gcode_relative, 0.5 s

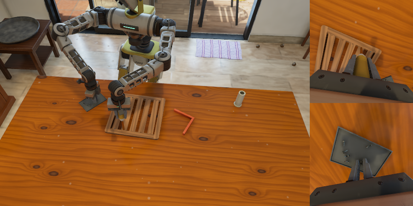R 452 -114 15, 0 0 -100, -99 -14 0, 11. L 595 140 144, 1 1 -100, 34 -94 0, 31. Base. Camera 1267 555 1171, -61 -21 -77, -32 95 0

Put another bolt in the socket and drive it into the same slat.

T1 G91 G1 X-0.6 Y3.3 Z-1.0
T2 G91 G1 X0.0 Y0.0 Z0.0 A0.0 B0.0 C0.0 S21.3
